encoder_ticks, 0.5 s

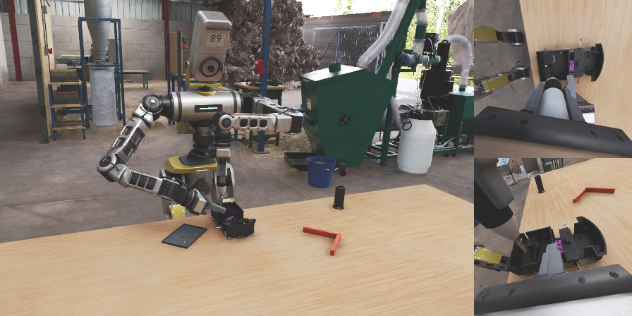R joints 33 38 -49 92 -74 56 -71, 429 -45 69, 1 89 -46, 100 0 0, 0. L joints 85 11 -85 99 -95 95 -18, 377 -29 172, 0 0 -100, 96 -27 1, 36. Torso joints 388. Base. Camera 1658 -474 643, -89 35 -28, 36 93 3
2421,2485,1485,3096,1202,2681,1238,0,3015,2169,1083,3173,970,3124,1841,36,388,0,0,2048

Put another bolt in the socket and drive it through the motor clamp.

2419,2476,1481,3074,1203,2689,1221,0,3007,2167,1074,3167,963,3118,1837,26,388,0,0,2048
